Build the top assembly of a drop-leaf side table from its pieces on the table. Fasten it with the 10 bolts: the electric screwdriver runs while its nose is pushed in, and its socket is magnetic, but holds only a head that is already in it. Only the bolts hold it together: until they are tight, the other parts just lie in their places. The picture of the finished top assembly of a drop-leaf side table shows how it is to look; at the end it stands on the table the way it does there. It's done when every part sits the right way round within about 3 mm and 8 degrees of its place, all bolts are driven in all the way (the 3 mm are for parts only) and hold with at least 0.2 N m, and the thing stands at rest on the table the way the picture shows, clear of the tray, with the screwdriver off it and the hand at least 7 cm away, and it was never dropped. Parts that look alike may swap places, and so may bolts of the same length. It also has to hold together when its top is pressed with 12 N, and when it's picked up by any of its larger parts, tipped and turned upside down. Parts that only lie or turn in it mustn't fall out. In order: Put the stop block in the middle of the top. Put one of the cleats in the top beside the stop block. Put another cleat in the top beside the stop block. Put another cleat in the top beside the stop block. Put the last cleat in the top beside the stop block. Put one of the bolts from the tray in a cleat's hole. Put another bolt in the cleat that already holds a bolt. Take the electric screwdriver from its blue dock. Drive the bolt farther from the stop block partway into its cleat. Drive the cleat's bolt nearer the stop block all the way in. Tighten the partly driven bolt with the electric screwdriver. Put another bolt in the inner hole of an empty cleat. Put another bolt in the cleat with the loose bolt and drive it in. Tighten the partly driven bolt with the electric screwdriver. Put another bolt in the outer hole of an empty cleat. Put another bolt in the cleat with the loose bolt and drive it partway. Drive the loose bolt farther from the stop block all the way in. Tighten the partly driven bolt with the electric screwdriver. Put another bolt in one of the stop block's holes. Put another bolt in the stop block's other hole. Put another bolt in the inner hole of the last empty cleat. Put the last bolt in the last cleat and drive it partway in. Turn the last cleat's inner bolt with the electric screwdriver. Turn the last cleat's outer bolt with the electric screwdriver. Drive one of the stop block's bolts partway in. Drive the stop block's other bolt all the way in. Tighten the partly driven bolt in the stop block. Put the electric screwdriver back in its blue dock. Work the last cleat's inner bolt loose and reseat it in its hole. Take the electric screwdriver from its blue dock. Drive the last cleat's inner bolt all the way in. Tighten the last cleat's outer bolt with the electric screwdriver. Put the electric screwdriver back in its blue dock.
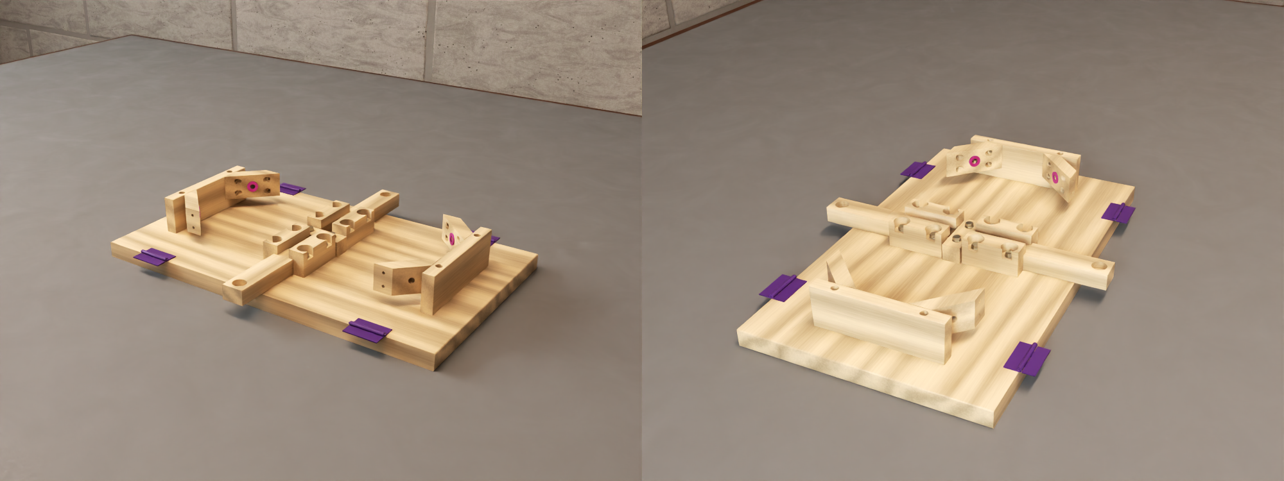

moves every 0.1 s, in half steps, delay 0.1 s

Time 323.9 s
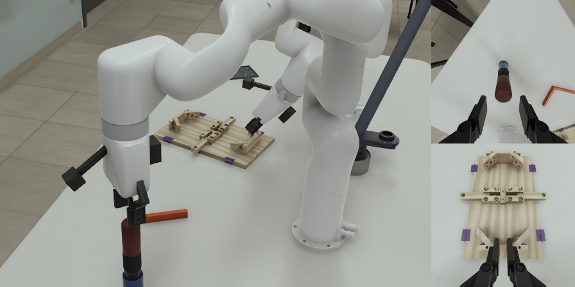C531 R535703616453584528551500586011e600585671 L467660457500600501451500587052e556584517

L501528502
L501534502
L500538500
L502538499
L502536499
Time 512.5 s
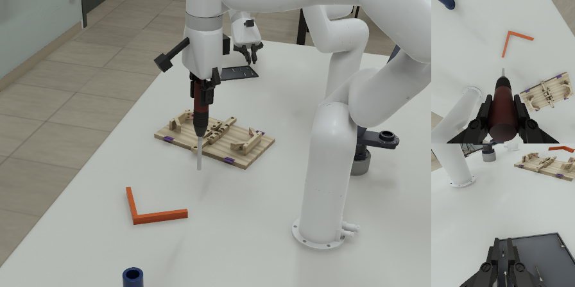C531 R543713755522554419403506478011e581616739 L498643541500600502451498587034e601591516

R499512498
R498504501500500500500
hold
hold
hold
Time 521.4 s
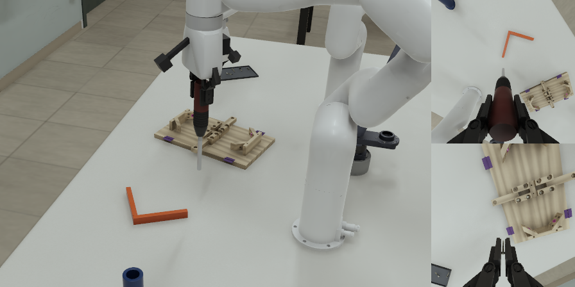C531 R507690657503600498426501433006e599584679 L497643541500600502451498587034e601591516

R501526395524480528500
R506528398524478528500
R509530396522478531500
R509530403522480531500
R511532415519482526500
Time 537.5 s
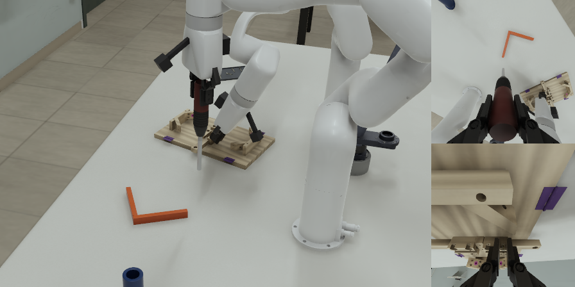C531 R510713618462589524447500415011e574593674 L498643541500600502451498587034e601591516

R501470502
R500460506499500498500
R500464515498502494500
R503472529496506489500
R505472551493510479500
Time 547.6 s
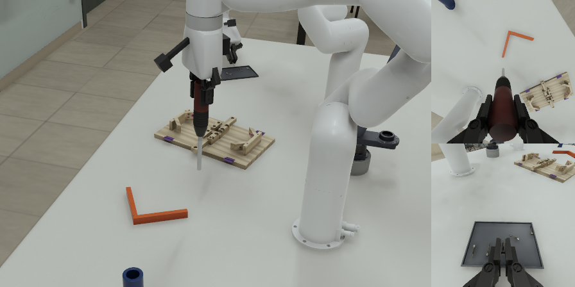C531 R525710759528555421406500466006e573631743 L498643541500600502451498587034e601591516

R477470467511496509500
R464474451519494513500
R451476430524494516500
R445472417529492520500
R448472407532492521500
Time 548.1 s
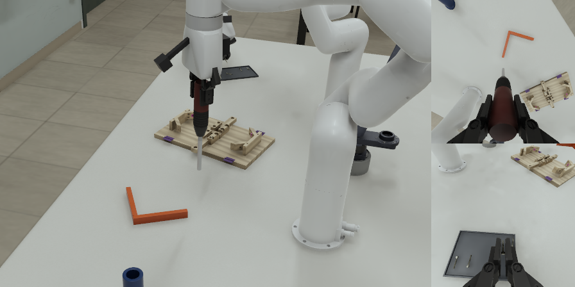C531 R515703745525570433408495461006e575611731 L497643541500600502451498587034e601591516

R452472402532492521500
R456472399532490521500
R457472396532488523500
R464476398531488524500
R469480394531488524500
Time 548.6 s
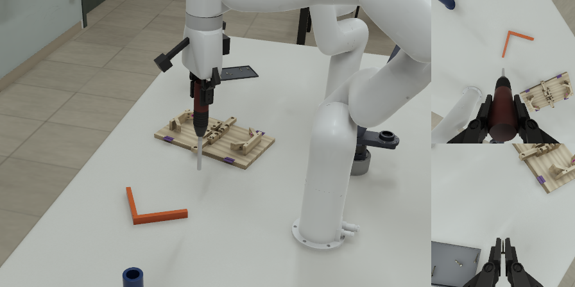C531 R504696719515589457414490450006e583593709 L497643541500600502451498587034e601591516

R475482395530488522500
R477484388530488522500
R482490388527488521500
R484494383528486523500
R492498387527486521500
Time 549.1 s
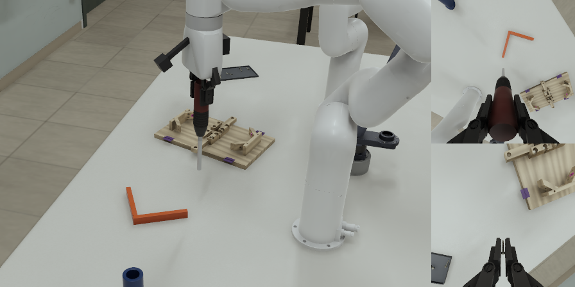C531 R498693691500599483422489438006e592585690 L498643541500600502451498587034e601591516

R497500384527484521500
R502504386526486521500
R509508388523486520500
R517510388522486518500
R522510390522486518500
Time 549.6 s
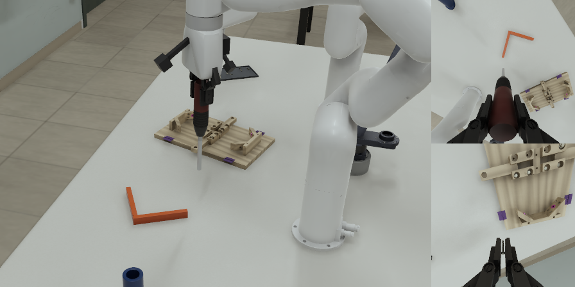C531 R499695661484599504433492426006e598584680 L497643541500600502451498587034e601591516

R525514394521486519500
R528516390521484519500
R536518394520486517500
R537518404517488515500
R537520417515488514500
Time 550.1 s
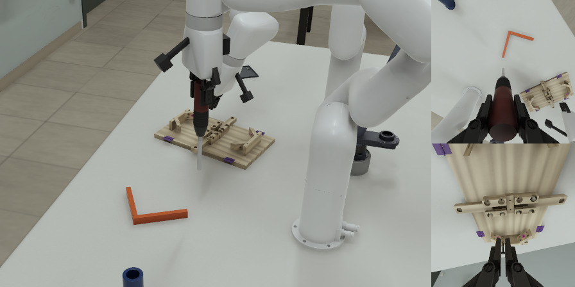C531 R508699634468593519444497418006e594585679 L498643541500600502451498587034e601591516

R530518436512492511500
R523520453507494508500
R515526474506496505500
R505528490
R503528497
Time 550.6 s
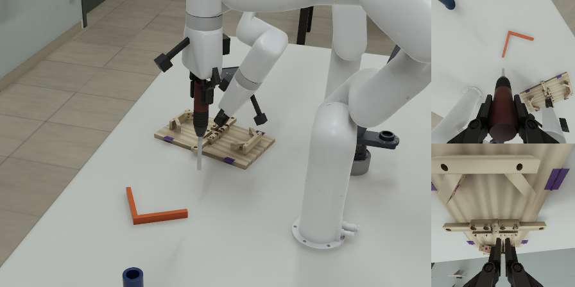C531 R513706623461589523448499415006e585588678 L498643541500600502451498587034e601591516

R502520499
R501512502
R501506502
hold
hold
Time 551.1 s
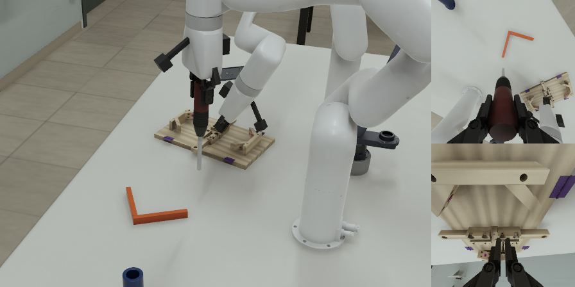C531 R513708624461589523448499415006e582589678 L497643541500600502451498587034e601591516

hold
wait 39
R499502498
R501506497
R502510499
R502510499
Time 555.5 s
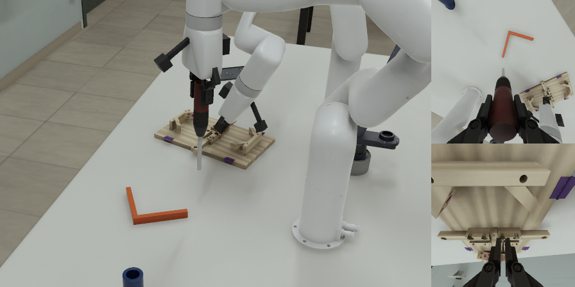C531 R513709623461589523448499415006e581589678 L497643541500600502451498587034e601591516

R501510502
R500510500
R500510500
R500510500
R498508501
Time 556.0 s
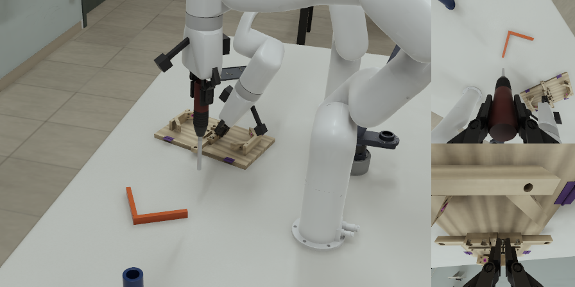C531 R513712623461589523448499415006e579590678 L498643541500600502451498587034e601591516

hold
R499504498
hold
hold
R500500500
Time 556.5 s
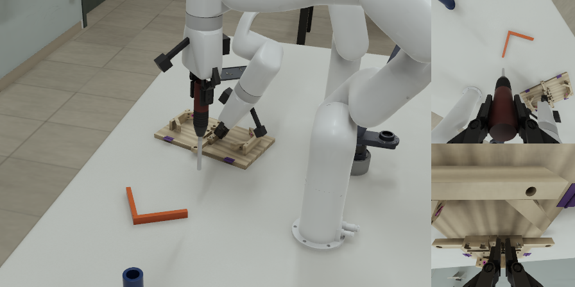C531 R513713624461589523448499415006e578591678 L498643541500600502451498587034e601591516

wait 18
R500500500500500500514
R500500500500500500505
hold
hold
hold
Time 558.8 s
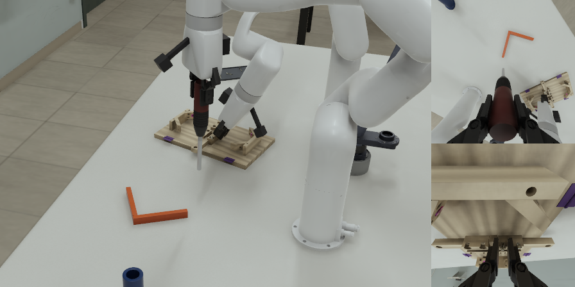C531 R513713624461589523448499415011e578591678 L498643541500600502451498587034e601591516

hold
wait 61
R500498500
R500492500 L501498504
R500484500 L503496516
R502472499 L506492534
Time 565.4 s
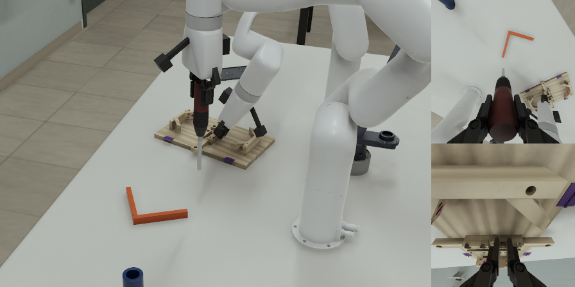C531 R513711624461589523448499415011e579590678 L498643542500600503451498587034e601591516

R506464498 L509488554
R515462493501500502500 L511484576
R530464488503500503500 L512482593
R550460478504500505500 L513484603
R562458472504500507500 L511490603
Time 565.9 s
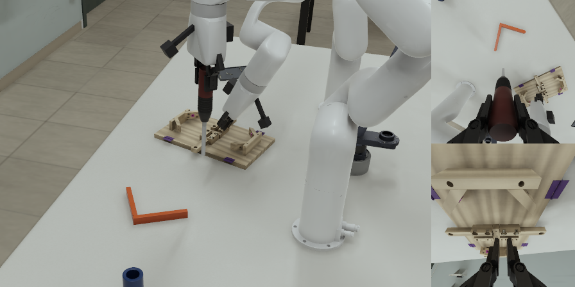C531 R517703622459588524448499415011e592585676 L500640559500600502451498587034e598589518

R576462468506500506500 L513496609
R576470470506502506500 L514500611500500500500
R564486478506502505500 L516506610
R548502485506500505500 L516510612
R519520494 L514514605500500500500
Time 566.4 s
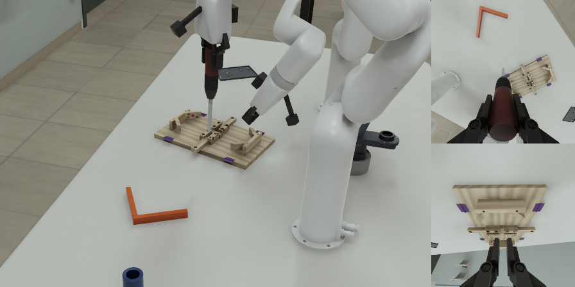C531 R535696615454584528448500415011e607584673 L504641587500600501451499587034e587585523

R504532499 L515518608
R491534505500502500500 L514522605
R491530505 L513524601500500500500
R493518504 L512526591
R496508501 L512528578
